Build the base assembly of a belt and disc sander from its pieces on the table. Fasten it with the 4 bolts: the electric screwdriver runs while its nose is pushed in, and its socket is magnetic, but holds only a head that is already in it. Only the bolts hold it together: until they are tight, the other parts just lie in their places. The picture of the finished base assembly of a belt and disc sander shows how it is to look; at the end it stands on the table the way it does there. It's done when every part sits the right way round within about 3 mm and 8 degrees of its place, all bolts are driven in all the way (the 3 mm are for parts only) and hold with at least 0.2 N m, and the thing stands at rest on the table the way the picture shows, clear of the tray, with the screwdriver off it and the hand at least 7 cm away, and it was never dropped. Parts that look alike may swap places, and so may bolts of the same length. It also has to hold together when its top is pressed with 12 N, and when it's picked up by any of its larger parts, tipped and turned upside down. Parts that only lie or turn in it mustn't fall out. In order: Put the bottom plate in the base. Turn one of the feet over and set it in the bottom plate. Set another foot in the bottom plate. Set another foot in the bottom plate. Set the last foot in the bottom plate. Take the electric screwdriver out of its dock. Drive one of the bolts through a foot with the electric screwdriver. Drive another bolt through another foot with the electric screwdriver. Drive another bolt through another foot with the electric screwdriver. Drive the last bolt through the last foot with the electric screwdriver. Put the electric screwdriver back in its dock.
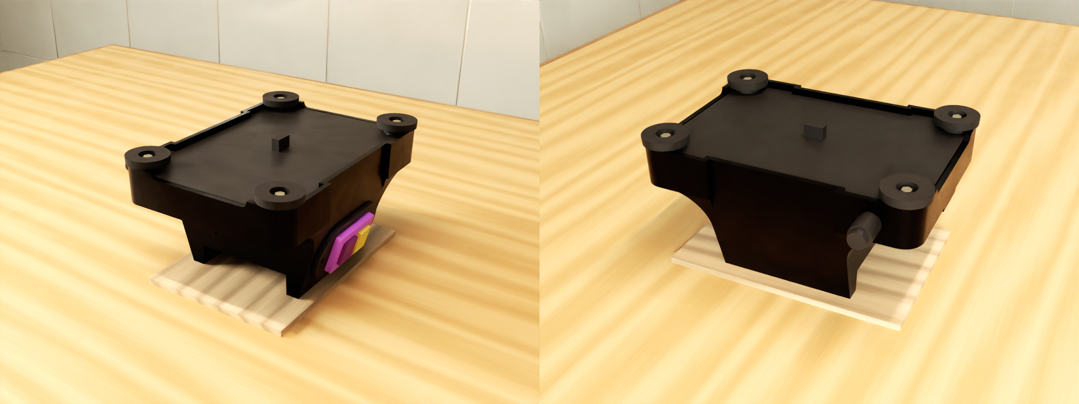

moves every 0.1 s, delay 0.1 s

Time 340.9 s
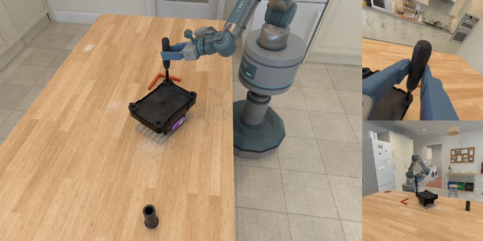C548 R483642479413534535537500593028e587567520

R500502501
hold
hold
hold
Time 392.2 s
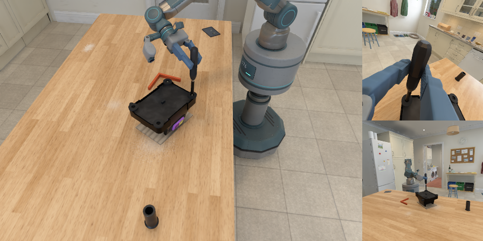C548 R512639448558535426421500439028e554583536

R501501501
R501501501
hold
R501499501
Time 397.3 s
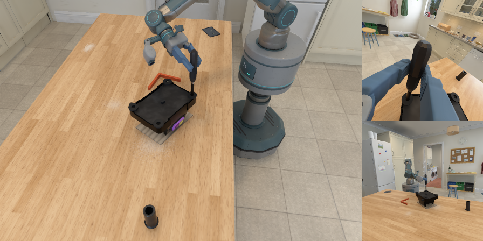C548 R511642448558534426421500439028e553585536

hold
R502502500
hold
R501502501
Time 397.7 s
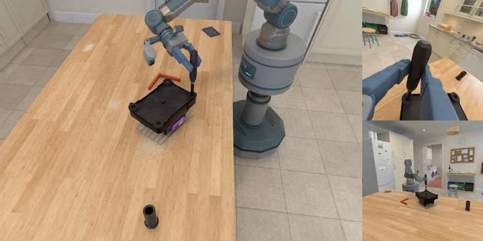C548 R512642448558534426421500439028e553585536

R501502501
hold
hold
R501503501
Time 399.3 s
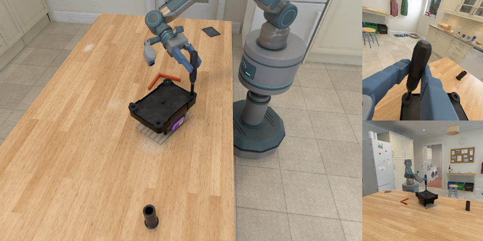C548 R512642448558534426421500439028e553585536

R501500501
R502498501
R502496501
R501493501
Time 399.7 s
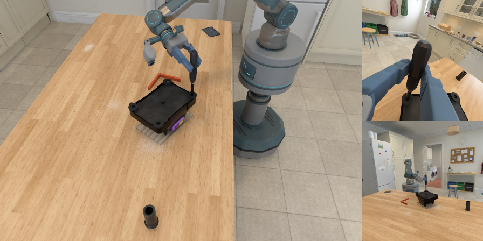C548 R512642448558534426421500439028e553584536

R501488501
R501482501
R502480501
R501480501
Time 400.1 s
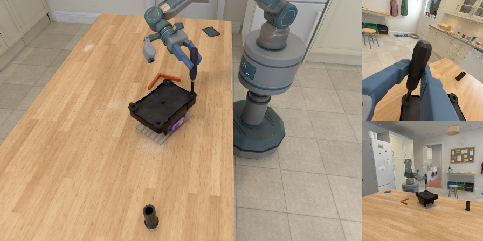C548 R512637448558535426421500439028e555582537

R501482501
R501487501
R501493501
hold
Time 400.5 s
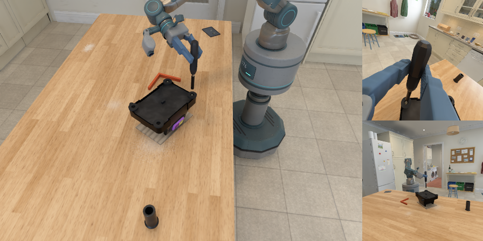C548 R512631448558535426421500439028e556581537

hold
hold
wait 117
R501496502
R501492503
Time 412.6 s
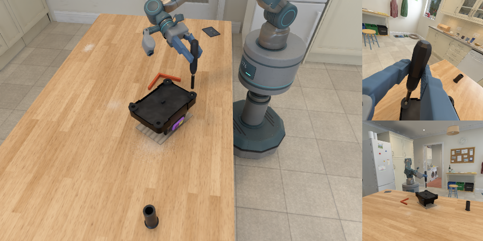C548 R512631448558535426421500439028e556581537

R501490510503502500500
R502493523507505501500
R503499536511507501500
R504507545514508501500
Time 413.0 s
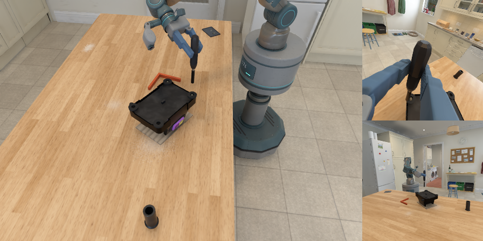C548 R512629457552542426417505444028e561573543

R504513549516508501500
R504517550516508501500
R505519550516507501500
R506519549515507501500
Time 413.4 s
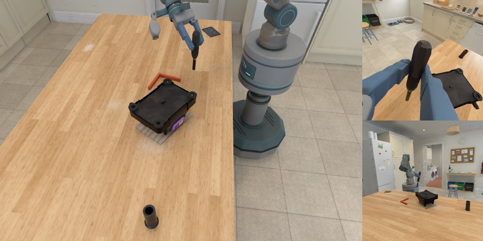C548 R513637478542559431411514457028e569563552

R507519549515506501500
R508519550515506501500
R508520550515505501500
R509520550514505501500
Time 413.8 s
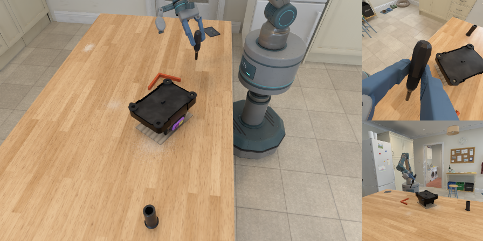C548 R516646499535573441407520470028e576557559

R509519549514504501500
R510518549514504501500
R511519549513504501500
R511519549513504501500
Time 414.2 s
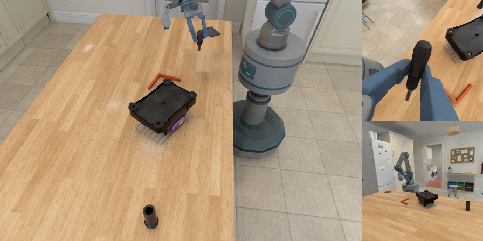C548 R520655520530583453405523481028e582553565

R511519550513503500500
R512518549513502500500
R513518549512502500500
R514518548512502501500
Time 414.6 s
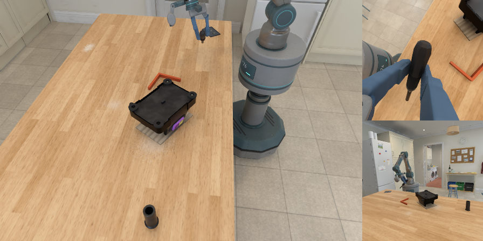C548 R525663542527590467404525489028e586551570

R514518548512501501500
R514518548511501500500
R514518548511501500500
R515519548511500500500
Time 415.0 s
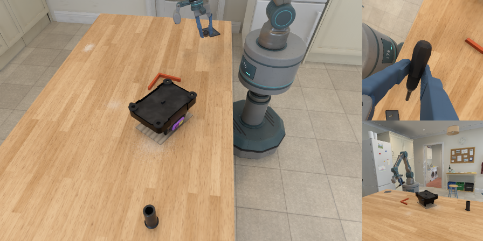C548 R531672563525595480403525496028e587550574

R516519547510499500500
R516519547510499500500
R516520546509499500500
R516521544508499500500
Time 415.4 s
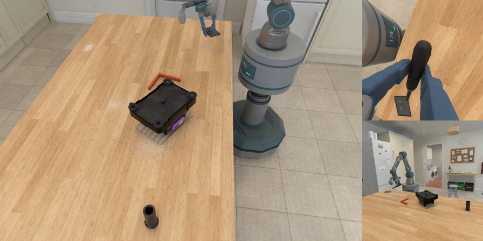C548 R537681583525597493403525498028e587550579

R515521540508499500500
R513521535507499500500
R511520528505498500500
R508520520504498500500
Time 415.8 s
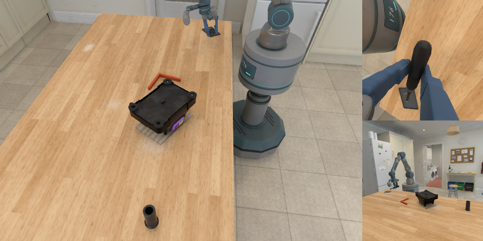C548 R543691598525597501403525499028e583553584

R505518512
R503515506502500500500
R501510502
hold
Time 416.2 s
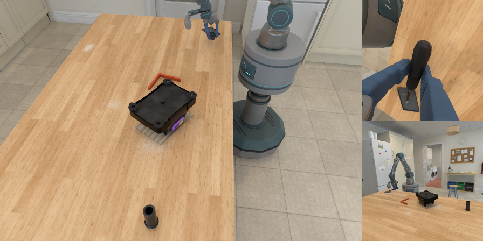C548 R544698602525597504403525499028e578556586

R501499499
hold
hold
hold
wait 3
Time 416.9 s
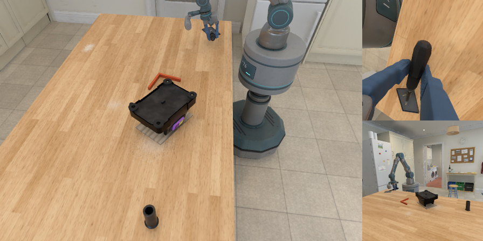C548 R544699602525597504403525499028e578556586

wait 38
R501499501
R501499503
R501500505
R501500505
R501500505
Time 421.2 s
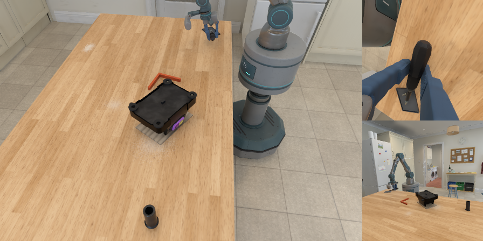C548 R544699604525597504403525499028e577556587

R501500505
R502500505
R502500505
R501500505
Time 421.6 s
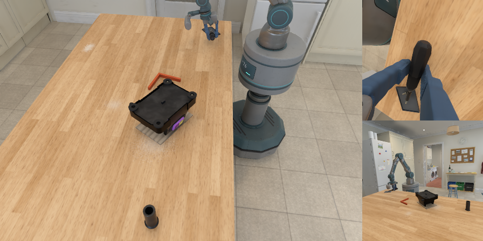C548 R544700606525597504403525499028e576557589

R501500505
R501499504
R502499504
R502499504
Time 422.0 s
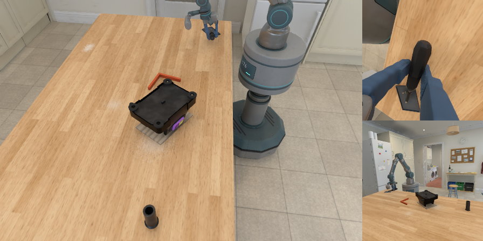C548 R544701608525597504403525499028e576558590

R501499504
R500499503
R501500502
R502500502
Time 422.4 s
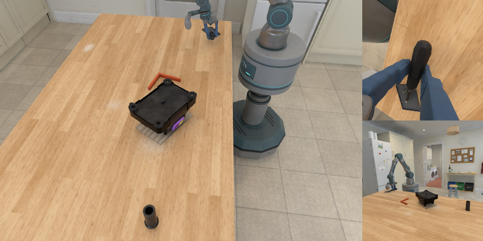C548 R544702610525597504403525499028e575558591

R502500502
R501499502
R501498501
R501496501
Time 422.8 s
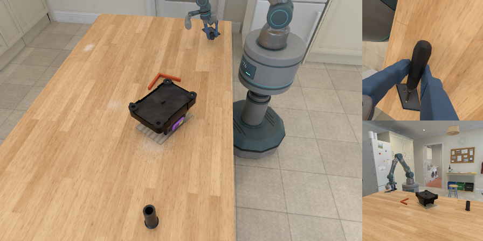C548 R544702611525597504403525499028e575558591

R501495500
R501495498
R501495496
R501494495
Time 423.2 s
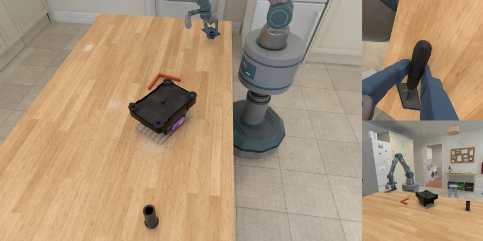C548 R544701610525597504403525499028e576558591

R500494495
R500495495
R500496494
R501496494
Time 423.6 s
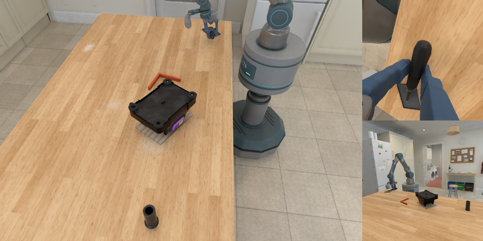C548 R544699608525597504403525499028e577557589

R501495494
R501495495
R501496495
R500496494
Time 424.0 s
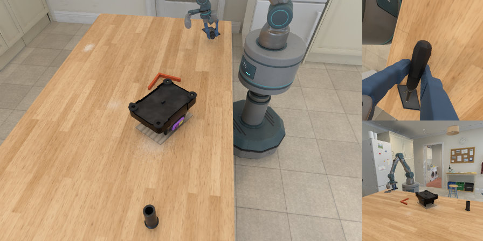C548 R544698606525597504403525499028e578556588

R500496494
R501496494
R501496494
R501496495
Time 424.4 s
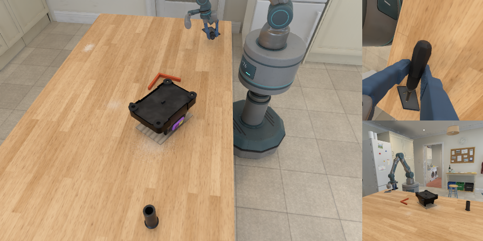C548 R543697603524597504403525499028e578555587

R501497497
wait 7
R501498499
hold
hold
hold
